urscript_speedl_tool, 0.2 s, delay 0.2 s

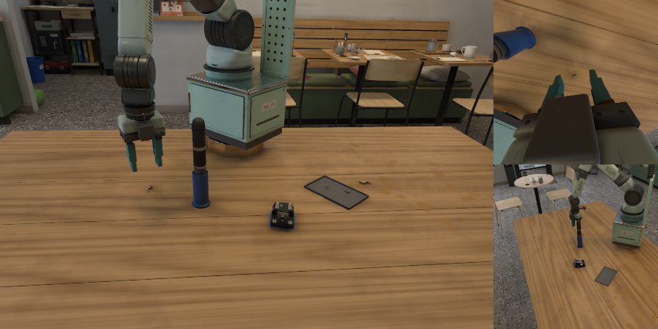R -237 402 787, 0 100 2, -87 1 -49, 51. Camera 508, 1 45 89, 100 -3 0

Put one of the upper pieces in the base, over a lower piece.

speedl(in_tool([-0.028, 0.002, 0.134, -0.04, -0.04, -0.17]), a=5)
rq_move(117)
